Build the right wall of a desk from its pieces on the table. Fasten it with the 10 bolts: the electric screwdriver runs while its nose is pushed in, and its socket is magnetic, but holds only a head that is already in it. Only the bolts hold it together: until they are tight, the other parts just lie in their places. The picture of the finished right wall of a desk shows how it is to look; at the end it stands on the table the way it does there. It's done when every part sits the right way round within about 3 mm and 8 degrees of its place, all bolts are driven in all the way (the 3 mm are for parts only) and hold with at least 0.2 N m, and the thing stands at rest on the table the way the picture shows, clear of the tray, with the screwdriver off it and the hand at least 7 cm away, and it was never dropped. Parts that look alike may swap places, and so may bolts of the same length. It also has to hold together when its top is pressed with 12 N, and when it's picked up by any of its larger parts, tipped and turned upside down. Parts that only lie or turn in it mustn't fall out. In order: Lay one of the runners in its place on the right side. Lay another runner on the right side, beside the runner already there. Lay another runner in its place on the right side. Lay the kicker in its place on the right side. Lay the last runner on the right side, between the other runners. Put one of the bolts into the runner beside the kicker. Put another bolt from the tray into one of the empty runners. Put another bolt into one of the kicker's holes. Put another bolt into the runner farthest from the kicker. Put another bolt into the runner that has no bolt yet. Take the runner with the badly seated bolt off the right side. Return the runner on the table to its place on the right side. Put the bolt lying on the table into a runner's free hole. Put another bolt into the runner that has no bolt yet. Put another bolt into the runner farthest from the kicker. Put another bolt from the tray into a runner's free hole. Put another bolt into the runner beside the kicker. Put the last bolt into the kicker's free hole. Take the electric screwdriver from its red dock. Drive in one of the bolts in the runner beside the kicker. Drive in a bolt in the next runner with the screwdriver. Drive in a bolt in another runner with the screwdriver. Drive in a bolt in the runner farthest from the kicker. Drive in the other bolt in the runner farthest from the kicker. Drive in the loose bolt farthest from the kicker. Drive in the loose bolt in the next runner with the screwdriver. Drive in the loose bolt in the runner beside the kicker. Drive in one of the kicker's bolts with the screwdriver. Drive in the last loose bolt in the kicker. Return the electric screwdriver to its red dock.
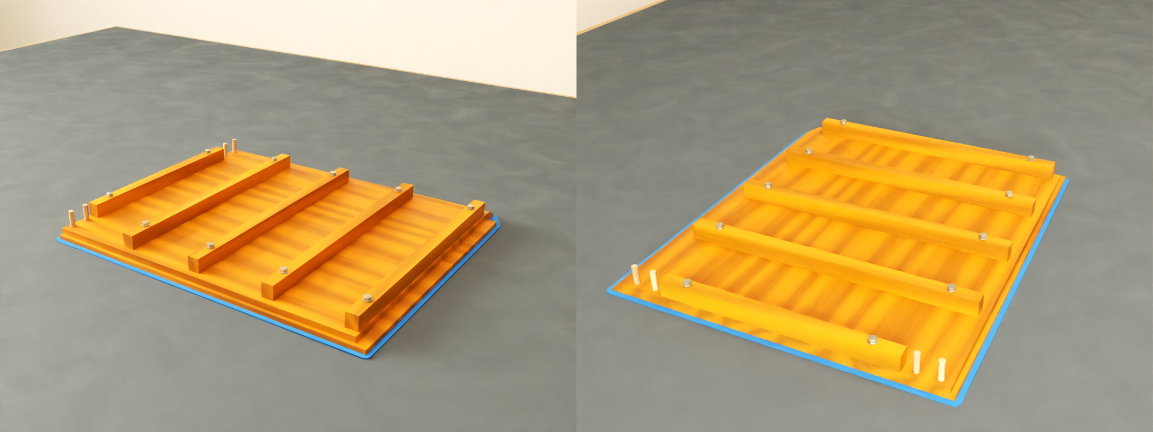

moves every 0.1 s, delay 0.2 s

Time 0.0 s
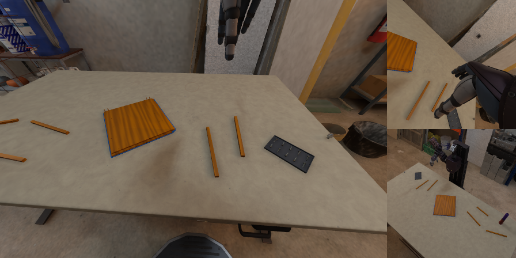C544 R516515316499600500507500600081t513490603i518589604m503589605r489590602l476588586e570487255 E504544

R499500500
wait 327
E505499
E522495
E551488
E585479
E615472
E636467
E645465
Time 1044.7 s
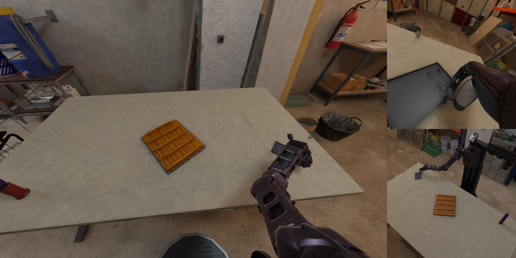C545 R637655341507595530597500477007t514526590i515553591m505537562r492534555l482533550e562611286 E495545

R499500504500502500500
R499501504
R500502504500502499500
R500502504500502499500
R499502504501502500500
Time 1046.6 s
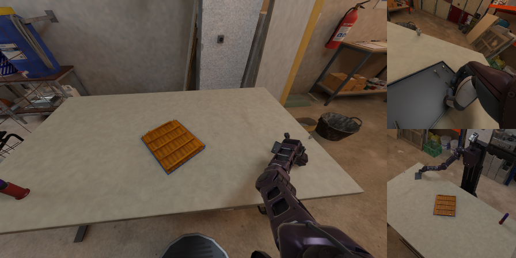C545 R638659345509595530596500472007t514526590i515553591m505537562r492534555l482533550e565607288 E495545

R499501499t500500501
hold
Rt500503499i500498499m500500499
Rt500505498i500495498m500500497r500500497l500500498
hold
R499497499m500500497l501500498
R499498499t500502500i500498500m500500497r500500498l501500498
R499502500r500500498
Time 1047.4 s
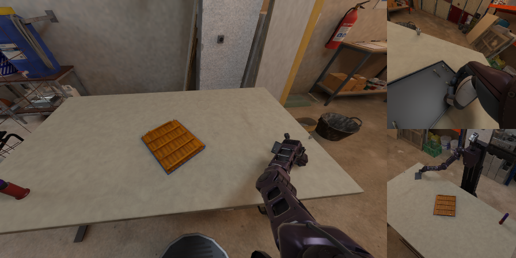C545 R638659345509595530596500472000t515530588i515549590m505537560r492534552l482533548e565608288 E495545

R500503500t500502500i500498500m500500497r500500498l500500498
R499498499t500502500i500498500r500500498l500500498
Rt500502500m500500498r500500498
Rt500502500i500498500m500500498r500500498l500500498
Rm500500498r499501498l500501499
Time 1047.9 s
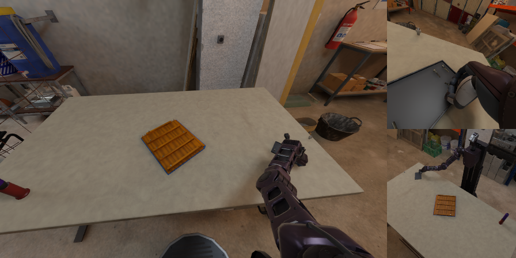C545 R638659345509595530596500472000t515533588i516546590m505537556r492534550l483533545e565608288 E495545

Rt500502500i500498500m500501498l500501499
Rt500500501i500500501
Rt500501500i500501500m500500501r501500500
Rt500499500r501499501l500499500
Rt500497499i500503499
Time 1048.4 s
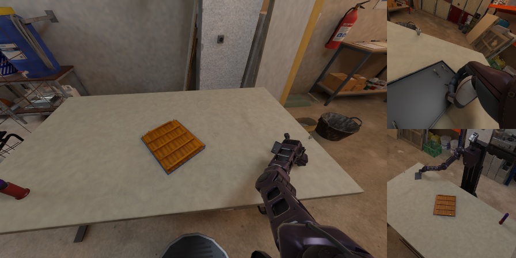C545 R638659345509595530596500472000t515534589i516546590m505538553r491535548l482534544e565608288 E495545

R500499499t500499500i500500499
R500499499t500498501i500501501m500499503r500500502l500500501
Rt500503502i500498502m500500508r499500507l500500506
Ri500498502
Ri500496501
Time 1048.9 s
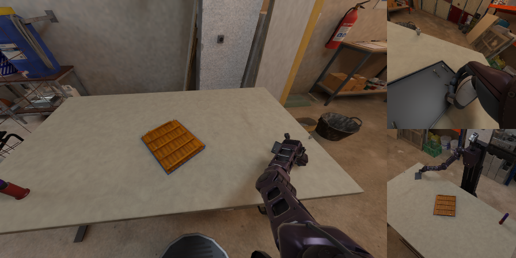C545 R638659345509595530596500472000t515532589i516547591m505536557r492534551l482533545e565608288 E495545

Rt499503500i500496500
R499501499t500501499i500498499
Rt501503498i501497498m500500498r500500498l500500498
Rm500500497
Rt500504498i500496498r500500497
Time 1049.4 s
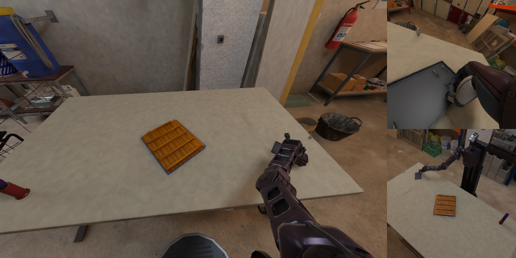C545 R638659345509595530596500472000t515534590i516545592m505537562r491534555l482533550e565608288 E495545

Ri500496498m500500497l501500498
Rm500500497r500500498
Rr500500498l501501498
Rt500505498i501496498m500500497r500500498e505500497
R499500500t500504498r500500498l500500498
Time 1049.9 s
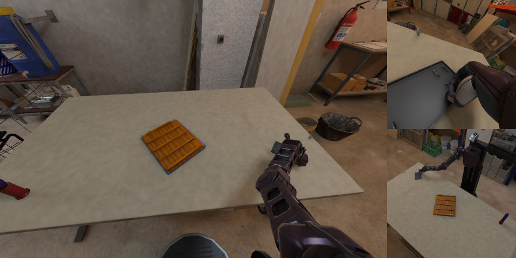C545 R638659345509595530596500472000t515534590i516545591m505537557r491534552l483533547e565608288 E495545

R499498499m500500498r500500498l500500498
R499496499t500503499i500497499r500501498
R499492500l500501499
R499490500l500501500
R499490500m500500501
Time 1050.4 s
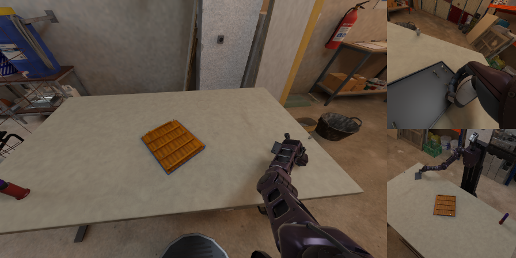C545 R638659345509595530596500472000t514534590i516545592m506537555r492534549l482534544e565608287 E495545

R500491499l500500501
Rr500500501
hold
hold
hold
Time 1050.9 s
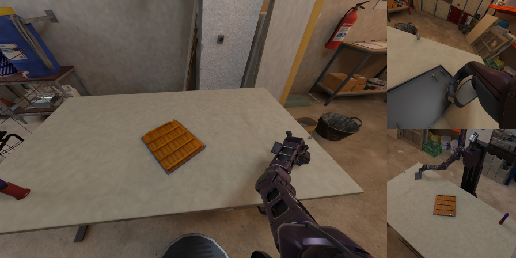C545 R638655345509595530596500472000t514534590i516545592m506537555r492535549l482534545e565608288 E495545

hold
Rm500500501
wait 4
Rt501503498
hold
R499498500
R499494500
R498489500
R496485500499499501500
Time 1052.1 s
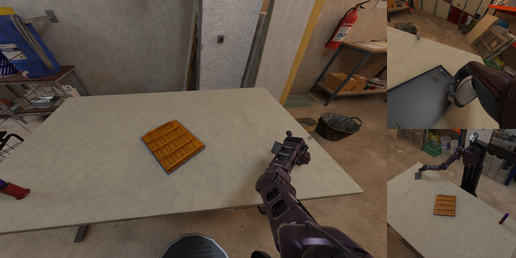C545 R638655345509595530596500472000t515534590i516545592m506537556r492535550l482534545e565608288 E495545

R494482500498496501500
R490483501497493501500
R485485502495490501500
R481489504494487501500
R479492505493485501500
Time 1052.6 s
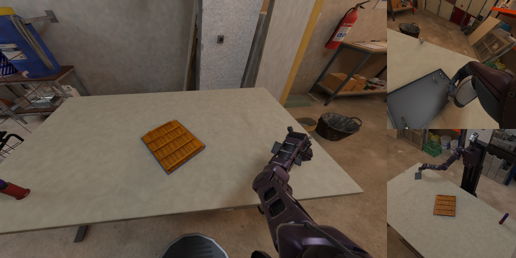C545 R634646346505596526598500481000t515534590i516545592m506537556r492535550l482534545e561609289 E495545

R477495505492484500500
R476495504492483500500
R476496504492483500500
R477495505493483500500t501503499
R476495506493483499500
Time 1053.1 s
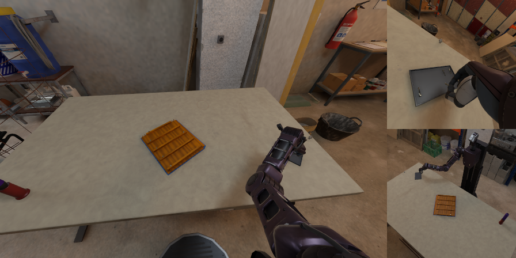C545 R623643348499599514600500508000t515534590i516545592m506537556r492535550l482534545e556611288 E495545

R475495506492483498500
R476495505492483498500
R476495505493483498500
R475495506493483497500
R474495506493483496500
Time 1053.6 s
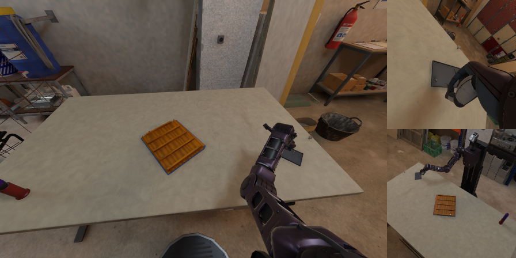C545 R610641351500600499592501539000t515535590i516545592m506537556r492535550l482534545e552613287 E495545

R474495506493483496500
R475496506494484496500e488502501
R476496507494484495500
R475495507494483495500e487501501
R475496506495483495500
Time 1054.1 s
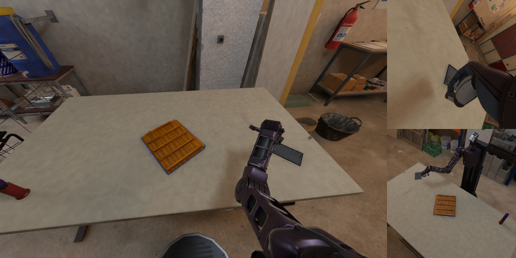C545 R597639354509599487576501565000t515535590i516545592m506537556r492535550l482534545e546614286 E495545

R474497506495483494500
R473498505495483494500
R472499504496483494500
R473499505497483493500
R474499505497483493500
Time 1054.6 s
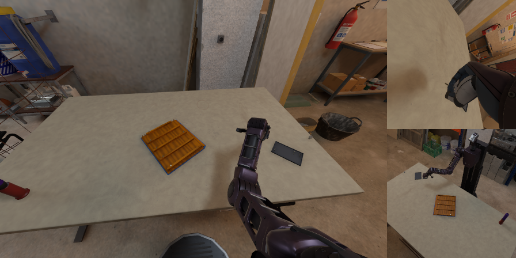C545 R584637358525595483551502586000t515535590i516545592m506537556r492535550l482534545e541616284 E495545

R474499505497484493500
R474498506498484493500
R474498506498483493500
R474498505498483492500
R474499505499483492500
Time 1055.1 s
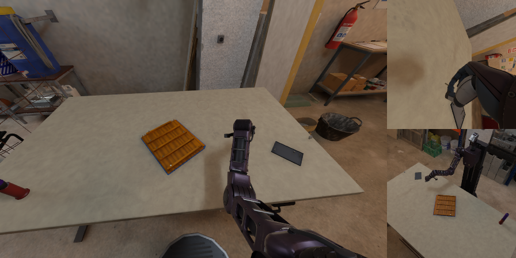C545 R571636362542590489522502598000t515535590i516545592m506537556r492535550l482534545e537618282 E495545

R473499505500483493500e503505493
R472499505500483493500
R472499505500483492500e504504494
R472500505501483492500
R472501505502483493500
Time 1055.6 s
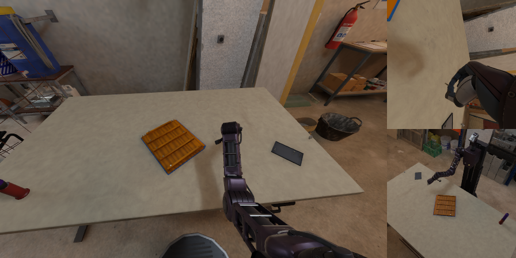C545 R555636366558581505487503599000t515535590i516545592m506537556r492535550l482534545e538620278 E495545

R473501504502483493500
R473501504503482493500
R474501505503483493500e514501497
R475502505504483493500e524499501
R474503505504483493500e527497503
